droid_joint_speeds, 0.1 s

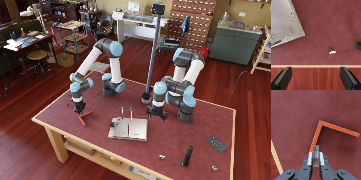R joints -14 4 120 124 91 -94, 535 -406 127, 0 -1 -100, -98 17 0, 11. L joints 4 -6 101 95 90 4, 498 260 313, 1 0 -100, 0 100 0, 85. Camera 1371 488 1252, -72 -33 -61, -42 91 2

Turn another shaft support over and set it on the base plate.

[0.43, -0.18, 0.11, -0.05, -0.02, 0.85, 0.93, 0.00, 0.00, 0.00, 0.00, 0.00, 0.00, 0.00]
